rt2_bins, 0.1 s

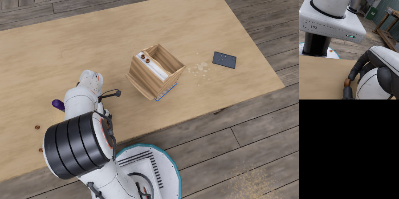R 403 53 8, -10 -12 -99, -86 50 2, 6, tips 24 46 155, 25 85 157, 9 62 95, -14 59 85, -30 57 77. Base. Camera 196 -93 838, 32 -13 -94, -32 -95 3

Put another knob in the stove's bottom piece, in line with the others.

0 128 128 127 113 135 128 250 128 128 128 128 128 128 128 128 129 128 128 128 128 128 128 128 128 128
